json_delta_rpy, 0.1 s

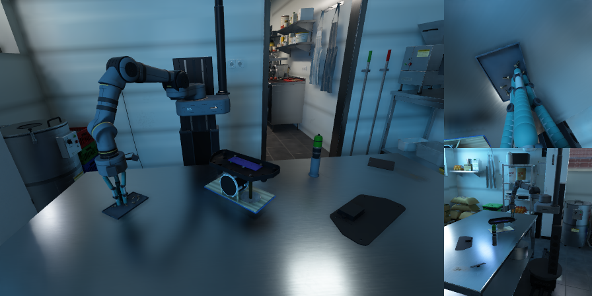R 554 -288 15, 0 0 -100, -12 -99 0, 12. Base. Camera 1294 107 512, -93 3 -37, 5 100 -5

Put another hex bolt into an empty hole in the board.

{"arm": {"position": {"x": 0.0, "y": 4.0, "z": 6.6}, "grip": 0.06}}
